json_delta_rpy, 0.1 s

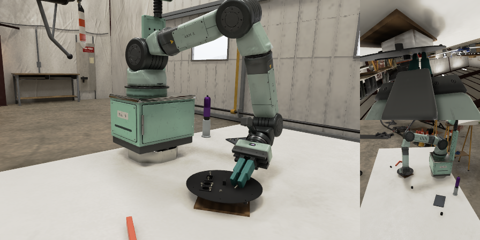R 431 -41 815, 16 -83 -53, 98 19 0, 10. Camera 806 -572 1091, -74 65 -19, 66 75 2

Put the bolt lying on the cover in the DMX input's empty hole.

{"arm": {"grip": 0.00}}
